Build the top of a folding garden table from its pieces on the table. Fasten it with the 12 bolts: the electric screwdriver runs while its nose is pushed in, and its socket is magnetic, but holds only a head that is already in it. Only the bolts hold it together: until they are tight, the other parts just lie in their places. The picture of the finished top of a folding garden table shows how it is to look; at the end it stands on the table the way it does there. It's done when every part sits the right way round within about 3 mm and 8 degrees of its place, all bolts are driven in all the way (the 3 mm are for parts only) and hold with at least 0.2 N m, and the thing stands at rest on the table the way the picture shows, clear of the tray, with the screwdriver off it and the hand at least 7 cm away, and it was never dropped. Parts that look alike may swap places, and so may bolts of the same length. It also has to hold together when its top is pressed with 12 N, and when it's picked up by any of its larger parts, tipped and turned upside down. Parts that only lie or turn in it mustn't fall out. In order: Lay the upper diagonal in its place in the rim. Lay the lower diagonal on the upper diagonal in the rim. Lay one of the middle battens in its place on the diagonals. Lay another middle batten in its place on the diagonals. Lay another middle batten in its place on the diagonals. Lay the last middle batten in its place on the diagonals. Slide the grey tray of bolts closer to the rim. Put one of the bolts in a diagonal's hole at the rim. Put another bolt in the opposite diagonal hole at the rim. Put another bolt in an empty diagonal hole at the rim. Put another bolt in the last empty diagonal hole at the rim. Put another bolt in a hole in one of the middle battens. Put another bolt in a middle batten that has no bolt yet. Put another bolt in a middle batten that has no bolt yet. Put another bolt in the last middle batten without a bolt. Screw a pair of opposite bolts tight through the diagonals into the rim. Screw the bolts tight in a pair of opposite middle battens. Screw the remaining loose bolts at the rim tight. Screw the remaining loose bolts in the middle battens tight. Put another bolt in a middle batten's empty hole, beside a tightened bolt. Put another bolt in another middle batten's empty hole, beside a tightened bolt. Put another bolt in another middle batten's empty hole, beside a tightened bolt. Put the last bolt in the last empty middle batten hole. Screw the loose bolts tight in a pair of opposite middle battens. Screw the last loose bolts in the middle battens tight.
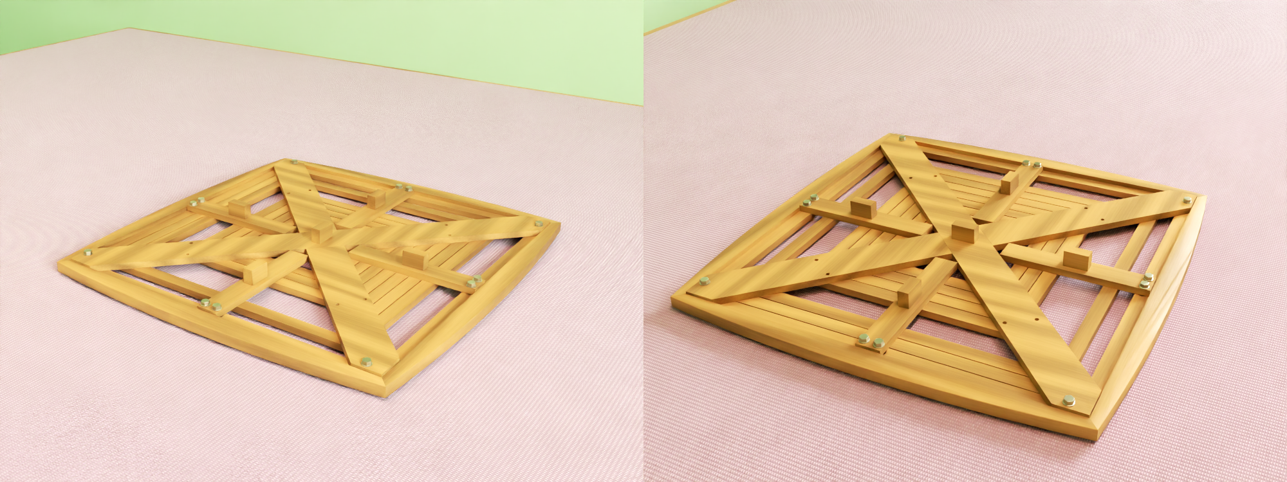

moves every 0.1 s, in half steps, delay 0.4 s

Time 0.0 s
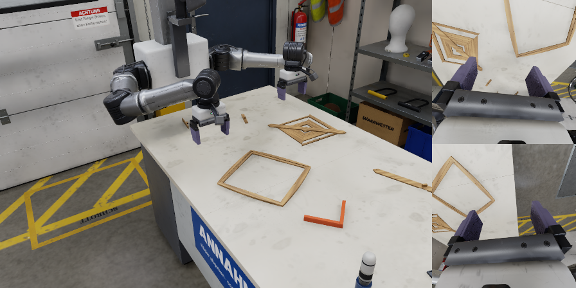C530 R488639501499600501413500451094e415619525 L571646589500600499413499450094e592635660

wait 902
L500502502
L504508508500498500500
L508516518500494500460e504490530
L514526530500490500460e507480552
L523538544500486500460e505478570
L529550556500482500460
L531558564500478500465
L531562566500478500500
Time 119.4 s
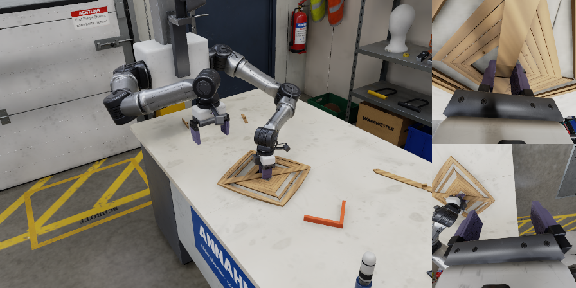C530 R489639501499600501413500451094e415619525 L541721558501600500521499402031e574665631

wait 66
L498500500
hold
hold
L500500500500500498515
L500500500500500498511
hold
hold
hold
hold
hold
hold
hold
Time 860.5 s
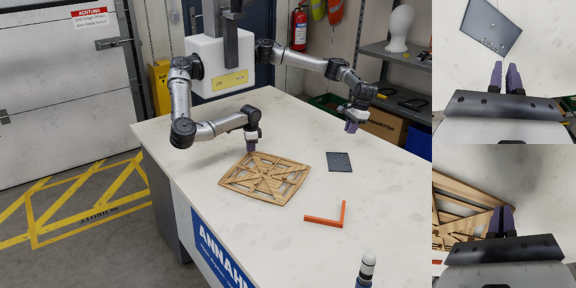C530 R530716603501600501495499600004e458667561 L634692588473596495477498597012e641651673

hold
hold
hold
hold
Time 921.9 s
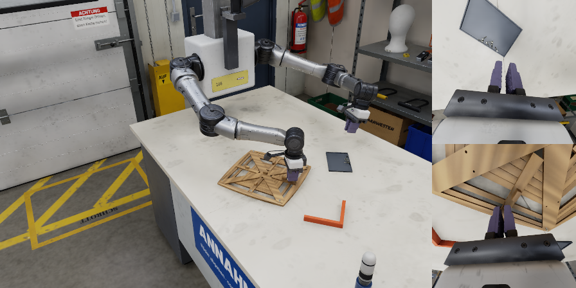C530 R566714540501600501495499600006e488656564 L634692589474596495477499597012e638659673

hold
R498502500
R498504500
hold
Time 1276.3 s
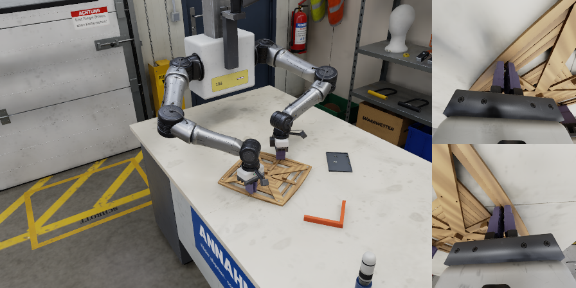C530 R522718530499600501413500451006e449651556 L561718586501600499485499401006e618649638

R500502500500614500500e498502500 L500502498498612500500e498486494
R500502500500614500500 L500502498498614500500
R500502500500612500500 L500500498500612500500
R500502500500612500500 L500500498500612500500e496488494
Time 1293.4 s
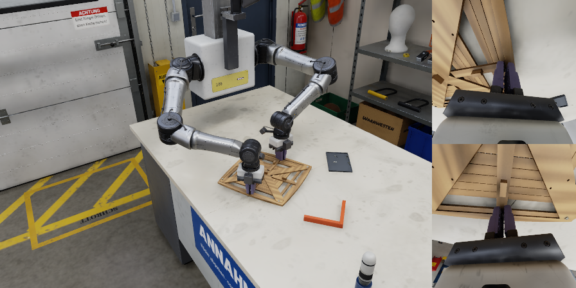C530 R523719528500600499591500458006e447660558 L559719585501600501589499546006e615638635

R500500500500542500500 L500502500500540500500
R500500500500510500511 L500500500500510500511
hold
R500498500
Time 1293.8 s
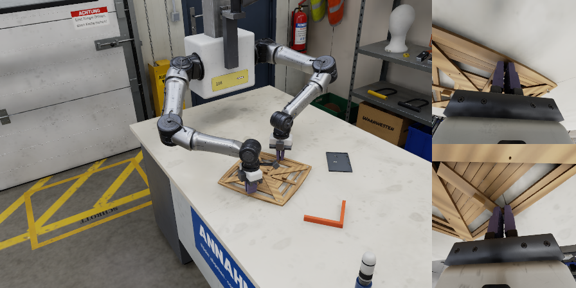C530 R522719529499600500528500404006e447662559 L560719586502600501593499462006e615637634

hold
R500498500500474500500 L500500500500474500500
R500500500500428500500 L500498500500428500500e500498500
R500500500500396500500 L500498500500398500500
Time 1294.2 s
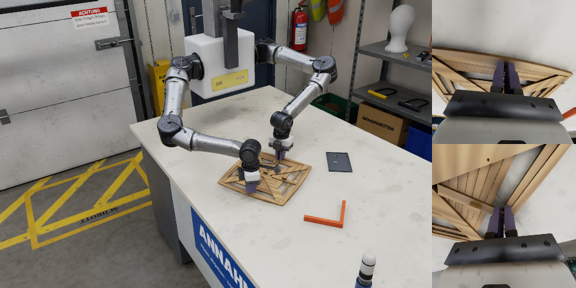C530 R522719529499600500509500400006e447663560 L560719586502600500584499446010e615637634

R500500500500388500500 L500500500500390500500e502502500
R500502500500388500500e498488494 L500500500500386500500
R500500500500388500500 L500498500500386500500
R500498498500388500500 L500498500500388500500
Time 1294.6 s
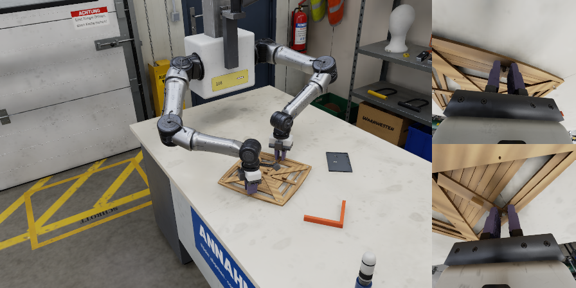C530 R522718529499600500534500406017e447662559 L560719586502600501595499469017e615637634

R500502500500388500500 L500504500500388500500
R500500502500388500500 L498500500500388500500
R500500502500388500500 L500500502500388500500e502506502
R500500500500386500500 L500500500500388500500
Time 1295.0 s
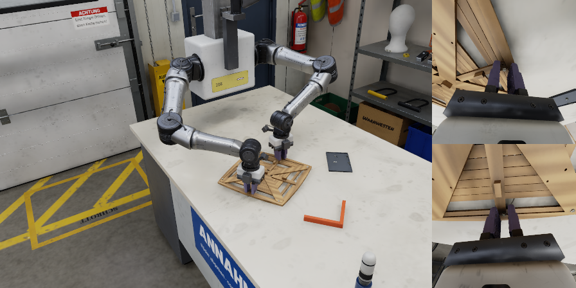C530 R523718528500600499596500474017e447659558 L559718585500600502580499560017e615638635

R500500498500386500500 L500500500500386500500
R500500500500388500500 L500500500500386500500e500506502
R500500500500388500500 L500500500500388500500
R500500500500388500500 L500502498500388500500
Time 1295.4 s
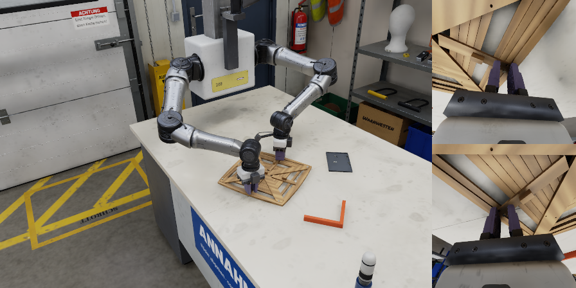C530 R524718529501600499589500547017e448657557 L559719584499600501517499598017e616640635

R500500500502388500500 L500502500500388500500e502510502
R500498500500388500500 L500500502500388500500
R500500500500388500500 L500500500500388500500e502508504
R500500500500388500500 L500500500500388500500
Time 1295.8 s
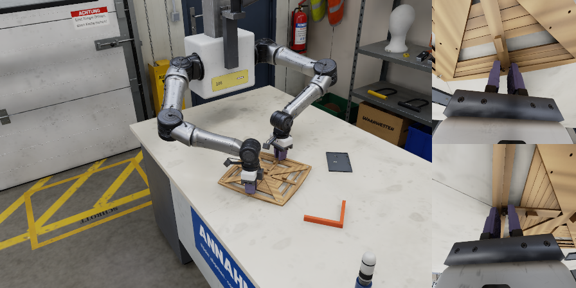C530 R524719529501600500511500599017e448654557 L560718584499600500429499570017e616642636

R500500500500388500500 L500500498500388500500e502510502
R500500500500386500500e502494496 L500500500500386500500
R500498500500386500500 L500500502500386500500
R500498500500388500500 L500498500500388500500
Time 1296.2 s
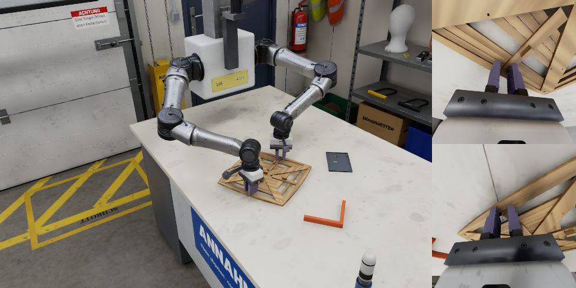C530 R523718530501600501441500581017e448653557 L561719584499600499400499503017e617644637

R500502500500388500500 L500502500500388500500e502514506
R500500500500388500500 L500500500500388500500
R500500500500388502500 L500500500500388500500e502512506
R500500500500414502500 L500502500500414500500
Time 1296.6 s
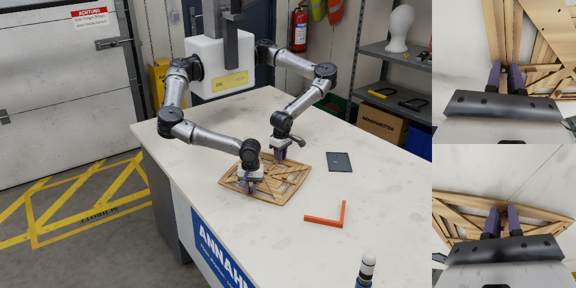C530 R523718530500600501400500507017e448651556 L561718585500600499433499426017e617646637

R500500500500458500500 L500500500498458500500
hold
L500500500
hold
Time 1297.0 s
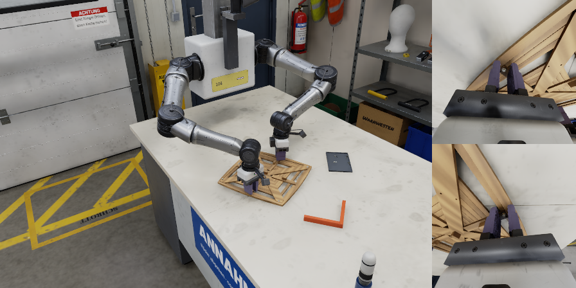C530 R522718530499600501429500429017e449650556 L561719586501600500512500401017e617649638

hold
hold
hold
hold
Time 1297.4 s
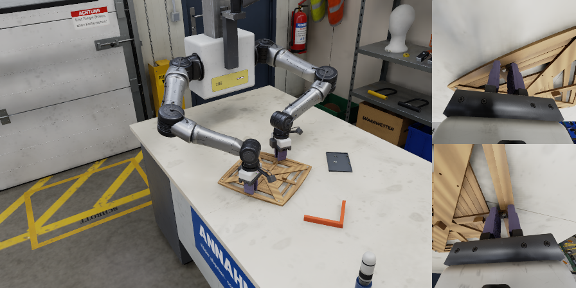C530 R522718529499600501443500418017e449650556 L561719586501600499531499405017e618650639

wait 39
R500500500500500500489 L500500500502502500489
hold
L500500500
hold
hold
hold
hold
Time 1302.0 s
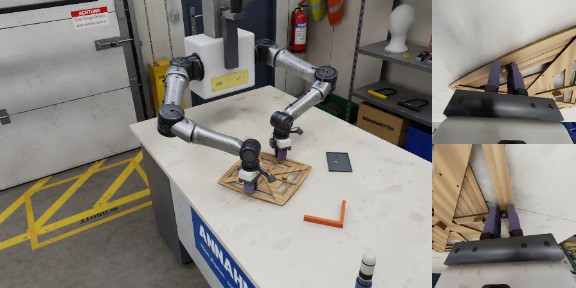C530 R522718529499600501443500418017e449650556 L561719586501600500529500404017e617650639

R500500500500500500497
L500500500500500500497
hold
R500500500500510500500 L500500500500512500500
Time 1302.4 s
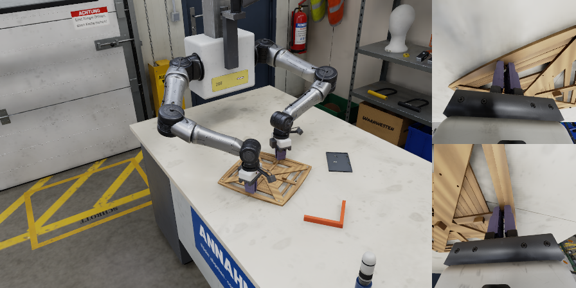C530 R522718529499600501443500418006e449650556 L561719586501600500529500404006e618650639

R500502500500552500500 L500500500500552500506
R502502500500594500500 L500502500500592500500e500486494
R502502500500610500500 L500502500500610500500
R502502500500614498500 L500502500500614500500e498484496
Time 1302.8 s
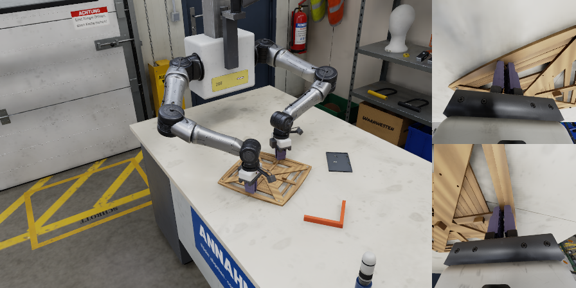C530 R522718529499600501443500418006e449650556 L561719586501600500529500404006e618650639

R500504500500614498500 L500502500500612500500
R500504500500612500500 L500502500500612500500
R502502500500612500500 L500502500500612500500e498486494
R502502500500614500500 L500502500500614500500
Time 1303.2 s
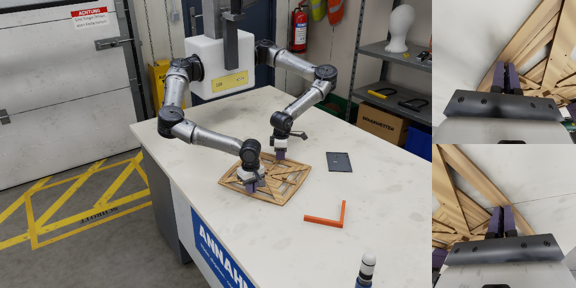C530 R522718530499600501407499463006e449652556 L561719585501600499471500404006e617648638

R502502500500612500500 L500502500500612500500
R500502500498612500500e500502500 L500502500500612500500e498488496
R500502500498612498500 L500500500500612500500
R500502498500612498500 L500500498500614500500
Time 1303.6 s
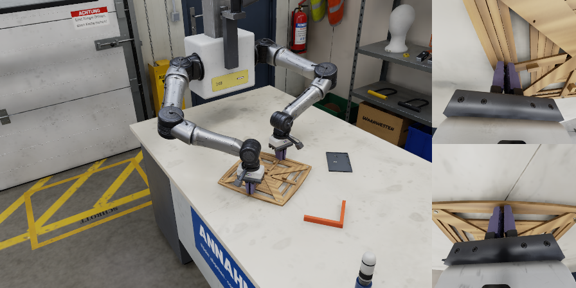C530 R523718530500600502411499547006e448653556 L561719585500600499409499459006e617645637

R500502498500612500500 L500500500500612500500e496488496
R500502500500612500500 L500500500500612500500
R500502500500614500500 L500500498500614500500
R500502500500614500500 L500500500500612500500e498490496
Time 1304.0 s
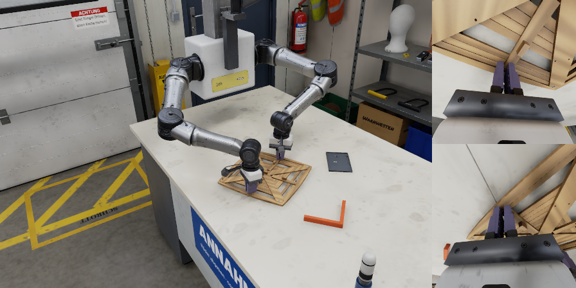C530 R524718530501600500477500597006e448654557 L561719584499600500410499543006e617642636

R500502500500612500500 L500500500498612500500
R500502500500612500500 L500500500498614500500
R500502500500612500500 L500500500500612500500e496492496
R500502500500614500500 L498500500500612500500
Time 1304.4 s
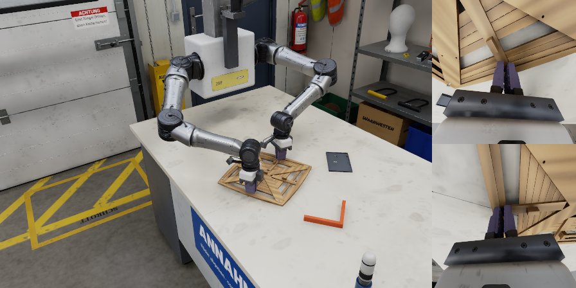C530 R524718529501600500567499574006e448656557 L560719584499600501484499599006e616640635

R500502500500614500500 L500500500500612500500
R500502500500612500500 L500500500500612500500e498492496
R500502500500612500500e500510500 L500500500500614500500
R500502500500612500500 L500500500500614500500
